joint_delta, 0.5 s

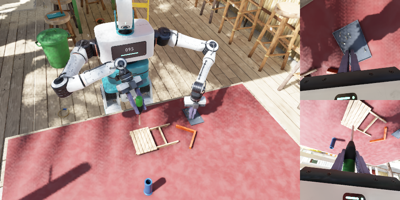R joints 87 31 -76 128 57 -91 73, 464 -31 289, 60 22 -77, -34 94 0, 35. L joints 63 67 -86 108 73 -73 26, 397 337 25, 0 0 -100, 29 96 0, 6. Torso joints 374. Base. Camera 1231 -249 1186, -66 23 -72, 32 95 1

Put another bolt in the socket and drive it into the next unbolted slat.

R503500503500504498500465 L504496487493499508749499 T498 B500500500
